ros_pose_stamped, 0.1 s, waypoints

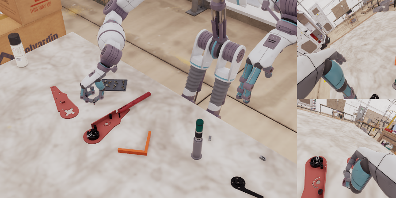R 648 -209 837, 15 20 -97, 85 -53 2, 0, tips 24 43 133, 27 70 136, 9 56 79. L 556 551 1314, 0 0 -100, -100 0 0, 119, tips 21 13 152, 30 -130 154, 6 -130 154. Base. Camera 1337 900 1970, -52 -54 -66, -70 71 -3
right_pose: {position: {x: 0.6484, y: -0.2091, z: 0.8365}, orientation: {x: -0.867, y: -0.481, z: -0.117, w: 0.051}}
right_gripper: {position: 0.0000}
right_thumb: {thumb_x: 0.0238, thumb_y: 0.0433, thumb_z: 0.1334}
right_index: {index_x: 0.0271, index_y: 0.0696, index_z: 0.1358}
right_middle: {middle_x: 0.0088, middle_y: 0.0558, middle_z: 0.0786}
left_pose: {position: {x: 0.5556, y: 0.5510, z: 1.3139}, orientation: {x: -0.706, y: 0.708, z: 0.002, w: 0.001}}
left_gripper: {position: 0.1190}
left_thumb: {thumb_x: 0.0214, thumb_y: 0.0135, thumb_z: 0.1519}
left_index: {index_x: 0.0299, index_y: -0.1296, index_z: 0.1536}
left_middle: {middle_x: 0.0058, middle_y: -0.1301, middle_z: 0.1545}
base: {forward: 0.0000, left: 0.0000, turn_left: 0.000}

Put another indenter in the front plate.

right_pose: {position: {x: 0.7094, y: -0.1337, z: 0.8349}, orientation: {x: -0.808, y: -0.574, z: -0.115, w: 0.064}}
right_gripper: {position: 0.0001}
right_thumb: {thumb_x: 0.0252, thumb_y: 0.0487, thumb_z: 0.1310}
right_index: {index_x: 0.0281, index_y: 0.0644, index_z: 0.1331}
right_middle: {middle_x: 0.0088, middle_y: 0.0560, middle_z: 0.0787}
left_pose: {position: {x: 0.5556, y: 0.5512, z: 1.3138}, orientation: {x: -0.707, y: 0.707, z: -0.001, w: 0.000}}
base: {forward: 0.0000, left: 0.0004, turn_left: 0.000}
